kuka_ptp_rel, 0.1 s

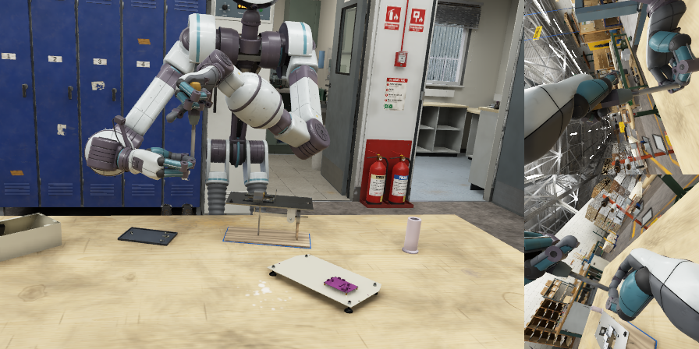R joints 39 33 -7 82 112 -63 21, 742 -240 254, -16 99 -2, 98 16 -14, 0, tips 24 49 133, 28 65 136, 9 55 85. L joints 66 -2 -52 97 -11 -69 -25, 802 -218 402, 86 32 -40, -40 91 -13, 0, tips 83 -119 97, 31 -47 96, 7 -44 78. Torso joints 518. Base. Camera 1966 -312 532, -95 20 -24, 19 98 6

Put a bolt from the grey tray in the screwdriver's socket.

R: PTP_REL {A1 -0.12, A2 0.08, A3 0.04, A4 0.29, A5 -0.01, A6 0.08, A7 0.18}
